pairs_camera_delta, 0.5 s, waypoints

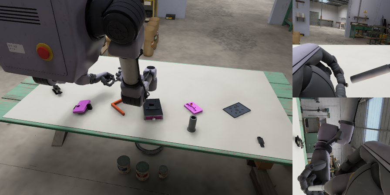R -154 -117 1294, -42 -11 90, -84 -32 -43, 25, tips 15 22 124, 22 63 125, 5 60 125, -11 55 122, -36 83 110. L -216 -92 1401, 74 55 38, -25 75 -61, 0, tips 16 -41 108, 21 -51 109, 5 -44 64, -12 -42 57, -28 -39 52. Base. Camera 827, 1 -82 -58

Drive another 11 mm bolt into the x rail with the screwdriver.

R: position x=+0 y=-1 z=+0 rotation rx=-0.1 ry=+0.0 rz=-0.1 grip=-15 thumb thumb_x=+6 thumb_y=+40 thumb_z=-15 index index_x=-2 index_y=-26 index_z=-12 middle middle_x=+0 middle_y=-12 middle_z=-5 ring ring_x=+0 ring_y=+0 ring_z=+0 little little_x=+0 little_y=+0 little_z=+0 | L: position x=+0 y=-1 z=+0 grip=+1 thumb thumb_x=+1 thumb_y=-2 thumb_z=-2 index index_x=+0 index_y=+3 index_z=-2 middle middle_x=+0 middle_y=+0 middle_z=+0 ring ring_x=+0 ring_y=+0 ring_z=+1 little little_x=+0 little_y=+1 little_z=+1 | base forward=-18 left=-26 turn_left=+3.7
